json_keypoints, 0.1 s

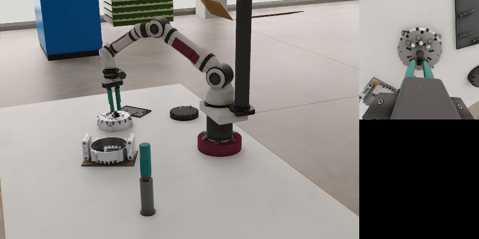R 314 -372 846, -3 10 -99, -96 -27 0, 21. Camera 748 1583 1561, -32 -87 -36, -93 36 -2
{"arm": {"points": [317.3, -384.6, 965.1, 333.4, -366.7, 845.7, 293.8, -377.9, 845.8]}}

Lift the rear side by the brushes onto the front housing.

{"arm": {"points": [315.0, -383.3, 953.8, 331.8, -365.2, 834.5, 292.2, -376.4, 834.4]}}
